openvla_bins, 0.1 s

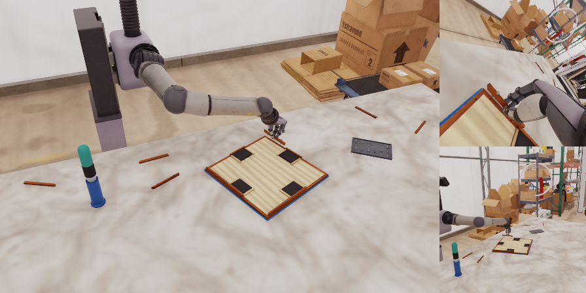R 210 -43 1475, -1 78 63, 76 -41 51, 2, tips 13 33 104, 20 47 106, 5 47 105, -8 35 48. Base. Camera 914, 0 -79 -61

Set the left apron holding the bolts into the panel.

128 128 129 128 128 128 0 128 128 128 128 128 128 128 128 128 128 128 128 128 128 128
